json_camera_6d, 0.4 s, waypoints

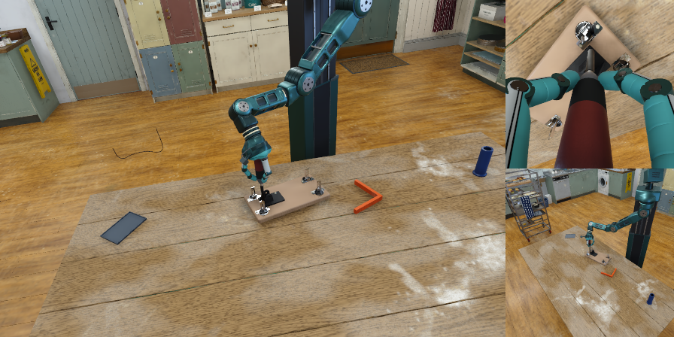R 27 28 1209, 13 83 54, -56 -39 73, 23, tips 0 -21 152, 16 9 151, -18 10 152. Base. Camera 870, -11 -82 -56
{"arm": {"position": [0.027, 0.028, 1.209], "rotation": [-0.818, 0.396, -0.417, -0.561, -0.389, 0.730], "gripper": 0.023, "thumb": [0.000, -0.021, 0.152], "index": [0.016, 0.009, 0.151], "middle": [-0.018, 0.010, 0.152]}, "base": [0.000, 0.000, 0.000]}

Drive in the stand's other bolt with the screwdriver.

{"arm": {"position": [0.028, 0.030, 1.210], "rotation": [-0.818, 0.397, -0.417, -0.561, -0.389, 0.731], "gripper": 0.008, "thumb": [0.000, 0.001, 0.140], "index": [-0.009, -0.005, 0.135], "middle": [0.008, -0.006, 0.134]}, "base": [0.000, 0.000, 0.000]}
